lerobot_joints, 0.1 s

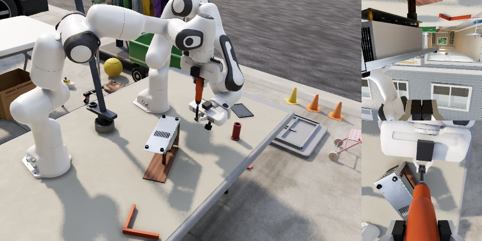R joints 10 20 48 92 -15 74 -27, 474 131 381, 0 2 -100, 100 -7 0, 35. L joints -26 18 31 138 75 75 28, 476 141 194, -16 -97 -19, 99 -17 0, 1. Camera 1164 -1007 1012, -48 70 -53, 80 59 6
{"right_j1.pos": 9.5, "right_j2.pos": 20.5, "right_j3.pos": 47.5, "right_j4.pos": 91.6, "right_j5.pos": -15.0, "right_j6.pos": 74.1, "right_j7.pos": -26.7, "right_grip.pos": 43, "left_j1.pos": -26.3, "left_j2.pos": 17.6, "left_j3.pos": 30.7, "left_j4.pos": 138.2, "left_j5.pos": 74.8, "left_j6.pos": 75.2, "left_j7.pos": 28.3, "left_grip.pos": 2}

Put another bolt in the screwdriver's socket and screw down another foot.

{"right_j1.pos": 8.0, "right_j2.pos": 21.2, "right_j3.pos": 49.6, "right_j4.pos": 91.2, "right_j5.pos": -15.8, "right_j6.pos": 74.6, "right_j7.pos": -39.9, "right_grip.pos": 0, "left_j1.pos": -26.3, "left_j2.pos": 17.7, "left_j3.pos": 30.7, "left_j4.pos": 138.2, "left_j5.pos": 74.7, "left_j6.pos": 75.3, "left_j7.pos": 28.3, "left_grip.pos": 0}
